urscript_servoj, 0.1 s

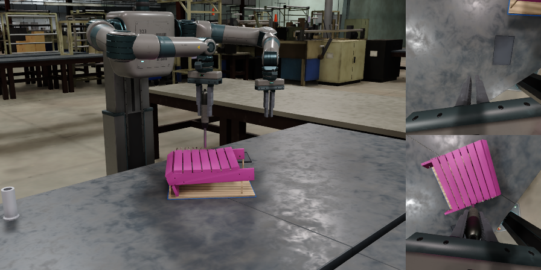R joints 85 24 -92 110 84 -88 -26, 529 -48 251, 0 0 -100, -92 -38 0, 30. L joints 82 65 -100 116 79 -76 24, 505 379 181, 0 0 -100, -48 -88 0, 12. Torso joints 806. Base. Camera 1766 -1172 582, -72 65 -24, 67 74 -1
servoj([1.4856, 0.4144, -1.5998, 1.9264, 1.4735, -1.5419, -0.4472]) # right
rq_move(195) # right
servoj([1.4344, 1.1413, -1.7428, 2.0230, 1.3866, -1.3270, 0.4102]) # left
rq_move(231) # left
set_torso([0.806])
set_base([0.000, 0.000, 0.0000])

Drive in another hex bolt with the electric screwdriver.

servoj([1.4816, 0.4156, -1.6003, 1.9329, 1.4628, -1.5342, -0.4410]) # right
rq_move(254) # right
servoj([1.4344, 1.1409, -1.7428, 2.0220, 1.3871, -1.3269, 0.4095]) # left
set_base([0.000, 0.000, -0.0002])
